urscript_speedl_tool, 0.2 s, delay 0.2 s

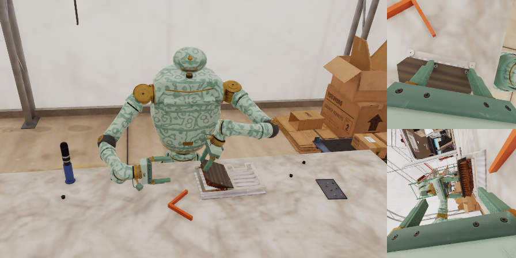R -77 879 1184, 98 0 19, 0 100 1, 110. L 91 899 1270, -39 92 -7, -17 0 98, 74. Base. Camera 1013, 2 49 87, 100 -4 0

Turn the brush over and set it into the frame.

speedl(in_tool([0.000, 0.000, 0.000, 0.00, 0.00, 0.00]), a=5) # right
rq_move(0) # right
speedl(in_tool([0.005, -0.001, 0.053, -0.01, -0.41, -0.01]), a=5) # left
rq_move(106) # left
set_base([0.000, 0.000, 0.00])
